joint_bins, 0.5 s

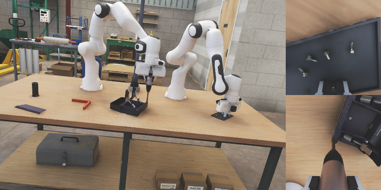R joints 56 14 -3 120 1 46 54, 400 107 207, 0 0 -100, -2 -100 0, 37. L joints -12 30 -24 138 41 18 -44, 407 672 15, 0 0 -100, -47 88 0, 7. Camera 1781 46 527, -95 2 -30, -1 99 10

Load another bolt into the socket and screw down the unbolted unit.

128 128 128 128 128 128 128 87 128 127 128 129 129 127 128 12
